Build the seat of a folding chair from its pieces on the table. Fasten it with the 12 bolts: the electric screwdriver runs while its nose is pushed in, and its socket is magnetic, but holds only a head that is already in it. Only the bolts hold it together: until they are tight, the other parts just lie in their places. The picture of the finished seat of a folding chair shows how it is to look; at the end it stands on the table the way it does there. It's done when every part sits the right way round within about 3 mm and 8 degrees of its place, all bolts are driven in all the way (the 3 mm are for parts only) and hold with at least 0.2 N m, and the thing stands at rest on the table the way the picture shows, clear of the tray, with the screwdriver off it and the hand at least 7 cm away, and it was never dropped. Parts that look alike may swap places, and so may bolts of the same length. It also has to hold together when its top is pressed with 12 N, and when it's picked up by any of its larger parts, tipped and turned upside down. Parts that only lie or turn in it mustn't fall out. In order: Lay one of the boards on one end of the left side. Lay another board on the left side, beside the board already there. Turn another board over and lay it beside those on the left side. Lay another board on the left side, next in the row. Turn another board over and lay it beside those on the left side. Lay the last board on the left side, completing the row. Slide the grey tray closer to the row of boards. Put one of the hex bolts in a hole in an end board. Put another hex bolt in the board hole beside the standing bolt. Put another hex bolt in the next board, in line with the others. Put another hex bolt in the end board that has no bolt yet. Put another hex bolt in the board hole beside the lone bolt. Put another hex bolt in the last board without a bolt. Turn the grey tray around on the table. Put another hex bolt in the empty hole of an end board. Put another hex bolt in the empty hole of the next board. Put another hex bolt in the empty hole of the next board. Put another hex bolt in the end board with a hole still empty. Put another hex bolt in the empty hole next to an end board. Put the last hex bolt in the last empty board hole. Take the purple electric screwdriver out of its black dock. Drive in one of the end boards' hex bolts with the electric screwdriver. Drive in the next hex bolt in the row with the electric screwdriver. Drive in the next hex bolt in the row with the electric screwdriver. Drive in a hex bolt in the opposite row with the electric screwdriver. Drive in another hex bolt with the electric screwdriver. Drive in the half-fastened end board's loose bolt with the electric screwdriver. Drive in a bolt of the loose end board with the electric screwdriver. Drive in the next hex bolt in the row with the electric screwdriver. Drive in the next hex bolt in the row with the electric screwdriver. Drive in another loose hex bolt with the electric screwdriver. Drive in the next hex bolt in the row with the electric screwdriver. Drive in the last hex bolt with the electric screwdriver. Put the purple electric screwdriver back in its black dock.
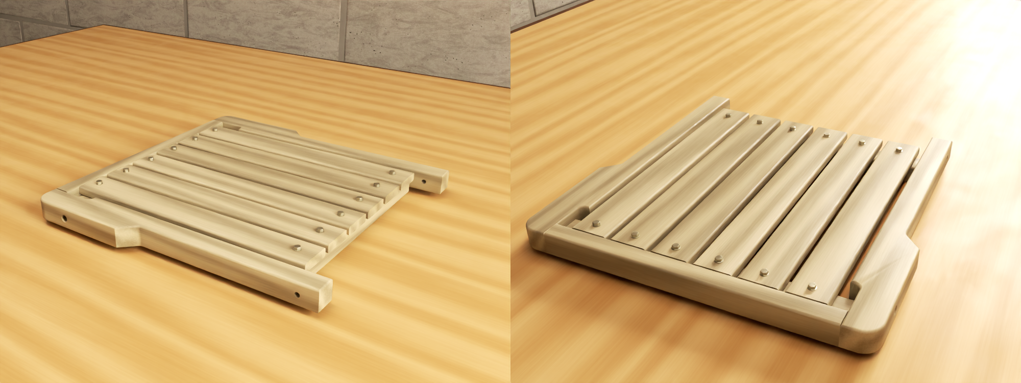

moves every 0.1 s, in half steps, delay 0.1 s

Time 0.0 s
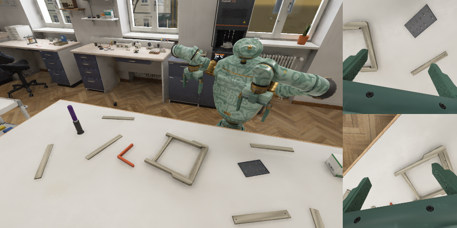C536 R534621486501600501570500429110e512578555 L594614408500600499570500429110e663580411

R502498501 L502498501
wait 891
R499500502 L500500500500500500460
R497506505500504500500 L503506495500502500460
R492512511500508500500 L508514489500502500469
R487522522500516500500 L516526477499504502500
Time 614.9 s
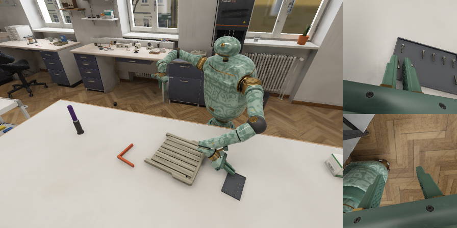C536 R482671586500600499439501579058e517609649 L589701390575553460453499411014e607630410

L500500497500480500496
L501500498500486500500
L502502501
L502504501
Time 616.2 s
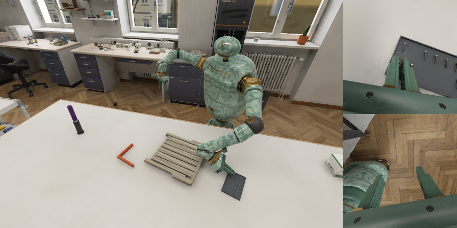C536 R482671586500600499439501579058e517609649 L589702390578553467462499408006e604631411

L500494500
L500488500
L497480500
L491474503500500503500
L480472508503498509500
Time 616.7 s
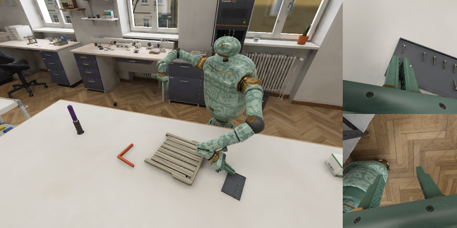C536 R482671586500600499439501579058e517609649 L588699390578553467462499408006e605628410

L465472515504496515500
L446476518507496522500
L427480525508496527500
L411486530509494536500
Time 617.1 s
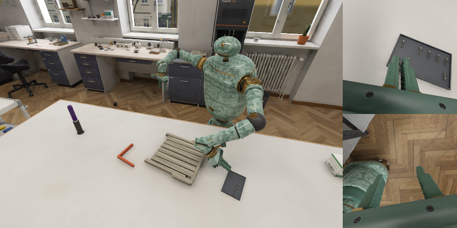C536 R482671586500600499439501579058e517609649 L577693394569567472465498407006e603624410

L401492534510494538500
L398494534511494540500
L397496533510494541500
L394494536510494541500
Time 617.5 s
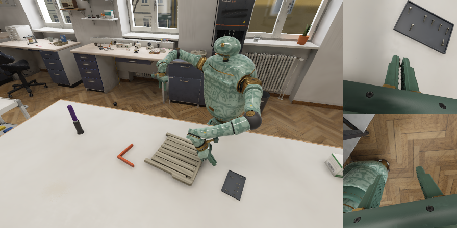C536 R482671586500600499439501579058e517609649 L558692400551583480469496405006e598624412

L393494538510494541500
L395492539510494541500
L396492537510494541500
L394490533509496543500
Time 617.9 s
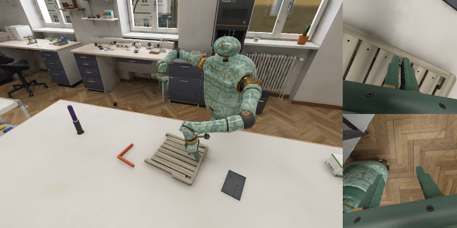C536 R482671586500600499439501579058e517609649 L532691409522597490476495403006e591626415

L392488529509494543500
L391486527512494542500
L390482526512494542500
L393484528509494543500
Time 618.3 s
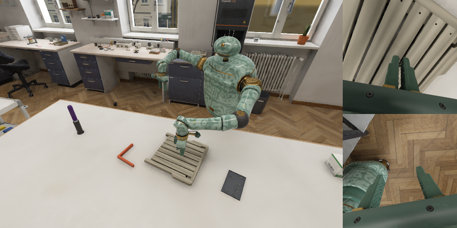C536 R482671586500600499439501579058e517609649 L509687415493600499482497402006e585628419

L397488528507494542500
L406494527508494537500
L417500525507496532500
L439512521504496525500
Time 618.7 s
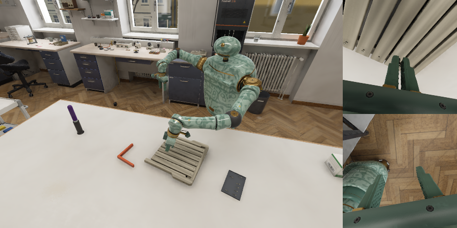C536 R482671586500600499439501579058e517609649 L490686420469595504486499401006e578632424

L461520514503498519500
L480526508
L492526501
L498522503
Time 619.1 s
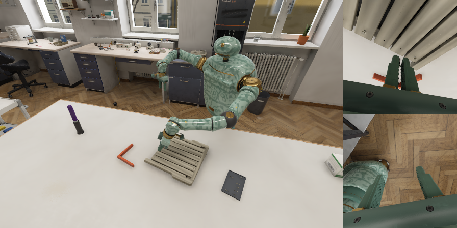C536 R482671586500600499439501579058e517609649 L483690423459591505487500401006e577635427

L500514500
L501506498
hold
hold
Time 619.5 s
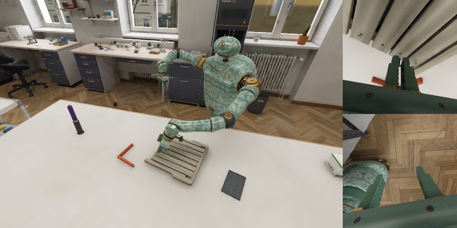C536 R482671586500600499439501579058e517609649 L482693423459591505487500401006e576636428

hold
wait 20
L502502501
L502508501
L502510501
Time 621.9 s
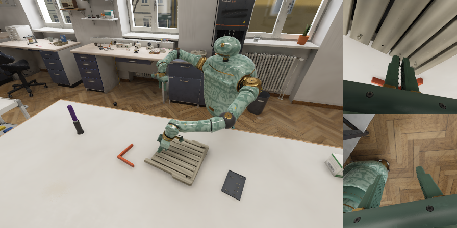C536 R482671586500600499439501579058e517609649 L482694423459591505487500401006e576637428

L500508503
L502508501
L502510501
L502510501
